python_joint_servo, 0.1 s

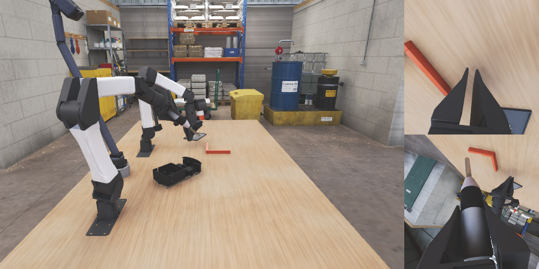R joints 68 -17 109 30 107 -33, 264 12 255, 58 64 -51, -77 23 -59, 36. L joints -17 -3 123 53 83 30, 300 330 55, 15 -8 -98, -71 68 -17, 11. Camera 368 -1014 498, 0 96 -30, 100 -1 -1
right.servo_j([1.190, -0.292, 1.903, 0.519, 1.873, -0.575])
right.gripper.move(0.036)
left.servo_j([-0.302, -0.061, 2.155, 0.925, 1.446, 0.519])
left.gripper.move(0.011)

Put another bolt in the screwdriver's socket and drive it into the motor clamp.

right.servo_j([1.192, -0.294, 1.903, 0.514, 1.876, -0.578])
right.gripper.move(0.026)
left.servo_j([-0.422, 0.001, 2.098, 0.935, 1.482, 0.519])
